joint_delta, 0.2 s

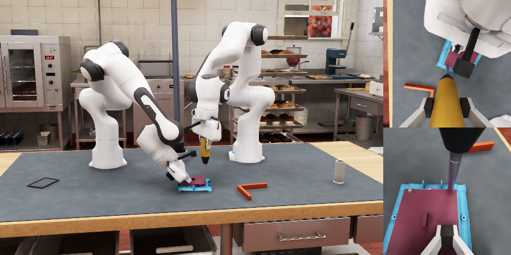R joints -11 43 49 127 112 7 -172, 457 -12 42, 9 69 -72, 99 -11 1, 0. L joints 26 5 10 136 2 37 -40, 472 56 194, 1 -5 -100, -96 -27 0, 37. Camera 2123 -259 612, -97 15 -20, 15 99 0

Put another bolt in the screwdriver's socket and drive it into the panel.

R500500500500500500500501 L500504500503500490500490
